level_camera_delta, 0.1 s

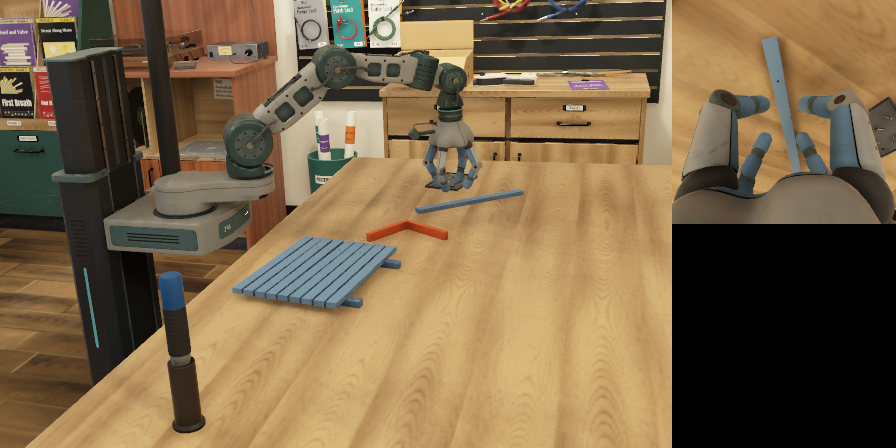R 266 572 1968, 3 100 2, 55 -3 84, 58, tips 0 -38 158, 38 0 157, 0 39 157, -39 0 157. Base. Camera 1400, -2 32 95, 100 5 0

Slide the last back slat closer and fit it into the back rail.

R502502501498487502499t500501499i499500501m500500500r500500500 B500500500
